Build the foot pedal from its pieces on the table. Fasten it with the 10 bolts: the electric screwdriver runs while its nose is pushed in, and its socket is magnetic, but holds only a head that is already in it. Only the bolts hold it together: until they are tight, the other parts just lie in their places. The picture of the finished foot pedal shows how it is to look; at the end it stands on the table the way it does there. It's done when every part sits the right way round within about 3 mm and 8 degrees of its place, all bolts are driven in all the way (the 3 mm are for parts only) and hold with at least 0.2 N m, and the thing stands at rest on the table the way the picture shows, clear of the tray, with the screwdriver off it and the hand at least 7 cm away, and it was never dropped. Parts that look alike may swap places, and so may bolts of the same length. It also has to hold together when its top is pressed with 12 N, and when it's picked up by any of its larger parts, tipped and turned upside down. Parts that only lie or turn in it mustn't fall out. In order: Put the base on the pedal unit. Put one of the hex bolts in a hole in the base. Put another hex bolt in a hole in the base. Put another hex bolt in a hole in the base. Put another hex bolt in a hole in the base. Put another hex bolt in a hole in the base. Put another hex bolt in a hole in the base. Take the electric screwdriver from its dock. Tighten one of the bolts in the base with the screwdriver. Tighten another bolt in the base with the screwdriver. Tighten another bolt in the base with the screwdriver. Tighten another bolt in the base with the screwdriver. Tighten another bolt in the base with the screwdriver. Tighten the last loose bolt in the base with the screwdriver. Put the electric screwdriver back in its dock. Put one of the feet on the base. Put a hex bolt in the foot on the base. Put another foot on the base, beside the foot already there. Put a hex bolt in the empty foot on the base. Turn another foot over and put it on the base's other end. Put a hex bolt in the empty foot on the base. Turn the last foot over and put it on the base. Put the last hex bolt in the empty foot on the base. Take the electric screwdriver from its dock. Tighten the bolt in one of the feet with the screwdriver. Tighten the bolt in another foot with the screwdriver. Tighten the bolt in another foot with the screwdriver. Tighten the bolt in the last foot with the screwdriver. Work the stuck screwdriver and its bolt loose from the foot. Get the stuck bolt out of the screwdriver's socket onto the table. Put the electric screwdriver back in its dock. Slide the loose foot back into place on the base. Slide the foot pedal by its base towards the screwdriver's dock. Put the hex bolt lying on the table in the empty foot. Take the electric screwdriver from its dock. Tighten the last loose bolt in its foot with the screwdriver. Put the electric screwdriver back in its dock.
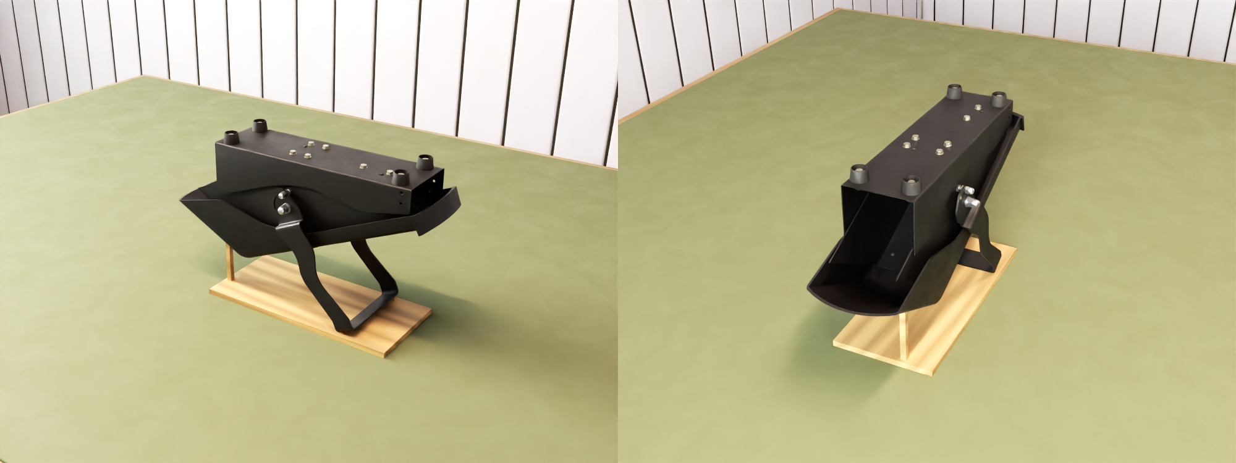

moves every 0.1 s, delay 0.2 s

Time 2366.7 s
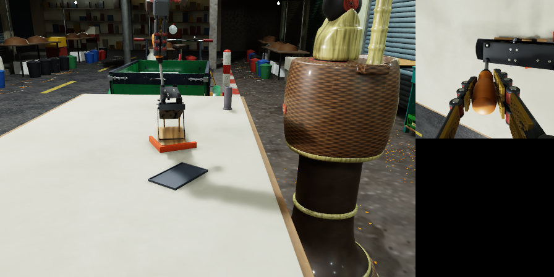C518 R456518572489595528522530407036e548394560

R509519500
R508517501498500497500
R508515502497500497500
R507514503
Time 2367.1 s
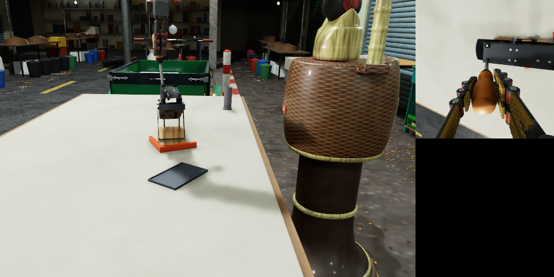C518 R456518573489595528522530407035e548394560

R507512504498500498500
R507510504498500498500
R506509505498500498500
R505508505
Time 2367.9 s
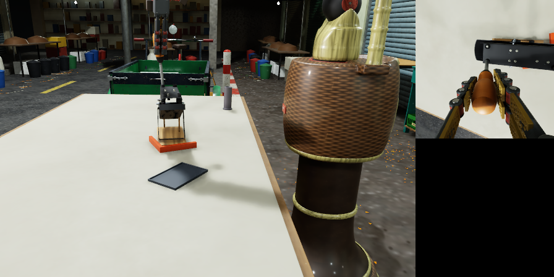C518 R456518574491597523523525406035e549393563

hold
hold
hold
hold
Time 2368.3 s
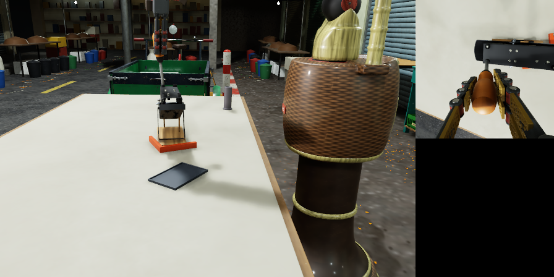C518 R456518575491597523522524406035e549393563

R505506501
R505503501500500499500
R504501501
R503499500
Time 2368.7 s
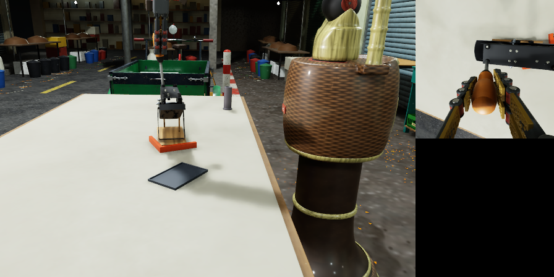C518 R456518575492597523523524406035e549393563

R503498500
R504496499500500500500
R503495499499500500500
R502494499
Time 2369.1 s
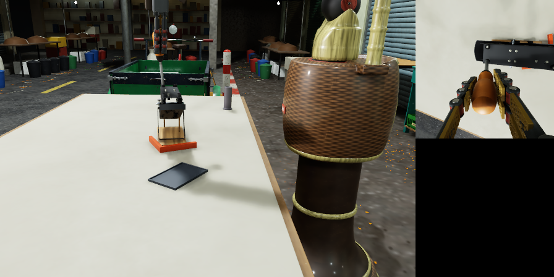C518 R456517575493597523523524405035e549393563

R501494499
hold
hold
R501496500
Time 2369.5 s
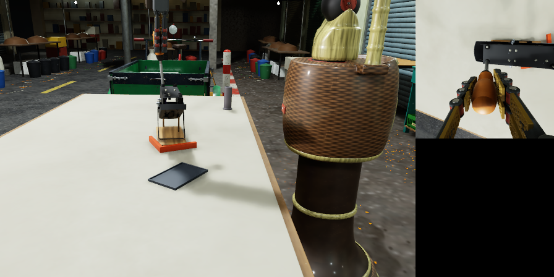C518 R456516575492597522523523405035e550392563

hold
hold
hold
hold
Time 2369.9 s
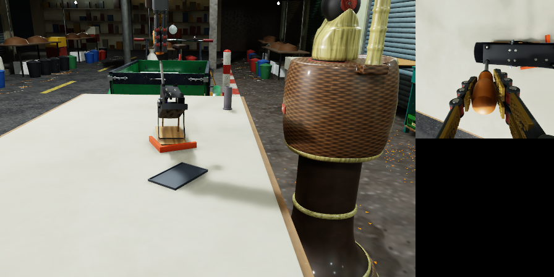C518 R456516574493597521523522405035e550392563

hold
hold
hold
hold
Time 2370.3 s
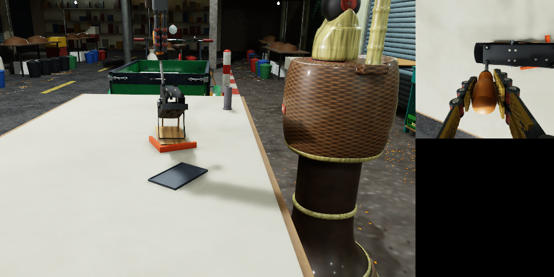C518 R456516574493597521523522405035e549392563

hold
hold
hold
hold
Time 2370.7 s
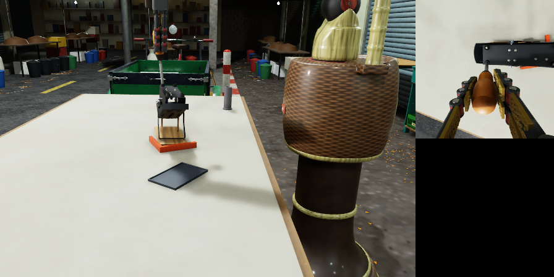C518 R456516574493598521523522405035e550392563

hold
hold
hold
hold
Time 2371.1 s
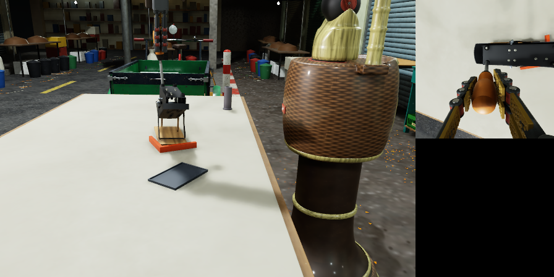C518 R456516574494597521523522405035e550392563

hold
hold
hold
hold
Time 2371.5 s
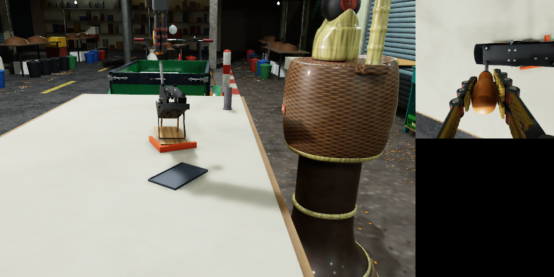C518 R456516574494598521523522405035e549392563

hold
hold
hold
hold
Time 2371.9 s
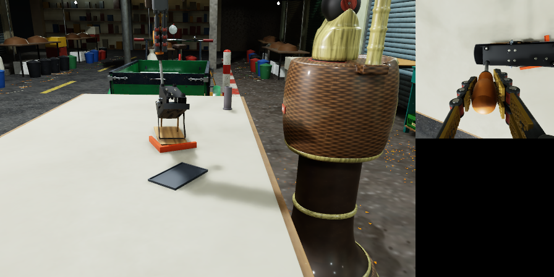C518 R456516574494598521523522405035e549392563

hold
hold
hold
hold
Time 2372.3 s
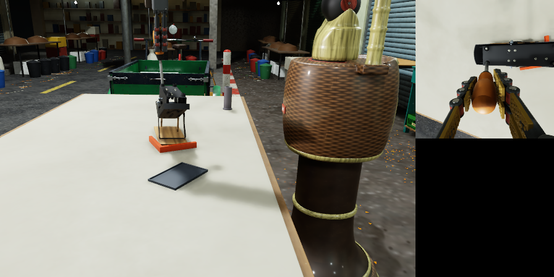C518 R456516574494598521523522405035e549392563

hold
hold
hold
hold
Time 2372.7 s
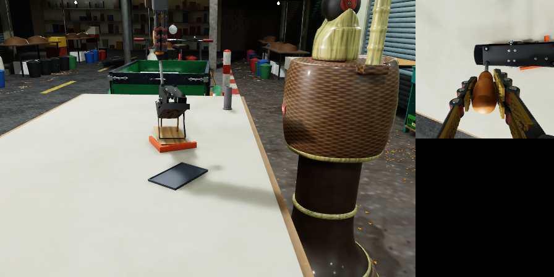C518 R456516574494598521523522405035e549392563

hold
hold
hold
hold
